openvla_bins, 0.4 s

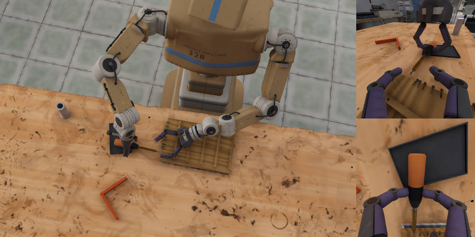R -210 120 1796, -1 37 93, 23 -90 36, 24, tips 0 -20 130, 0 20 129. L -75 125 1769, -90 38 21, -30 -89 34, 60, tips 0 39 146, 0 -38 147. Base. Camera 1742, 2 -37 -93

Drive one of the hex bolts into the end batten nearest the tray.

126 117 104 125 133 134 18 128 128 128 128 128 128 137 123 122 128 128 128 120 128 128 128 128 128 128 128 128 128
